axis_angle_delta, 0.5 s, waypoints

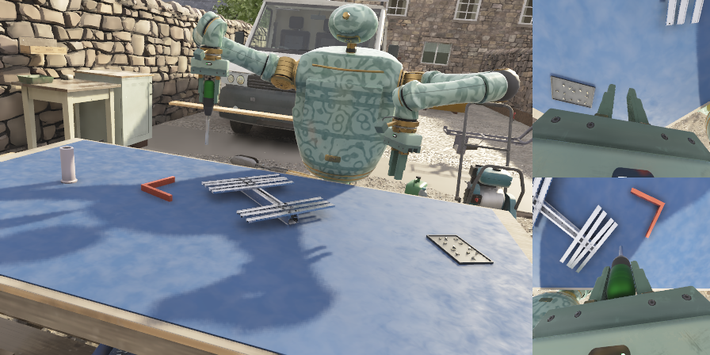R 481 -361 295, 0 0 -100, 31 -95 0, 34. L 480 231 162, 0 0 -100, -82 -57 0, 22. Base. Camera 1591 231 457, -90 -31 -31, -35 93 9

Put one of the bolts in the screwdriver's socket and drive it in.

right position: 0.0 0.0 0.1; gripper: 2.4
left position: 0.1 0.4 -0.2; gripper: 1.0
base: 0.0 0.0 0.0
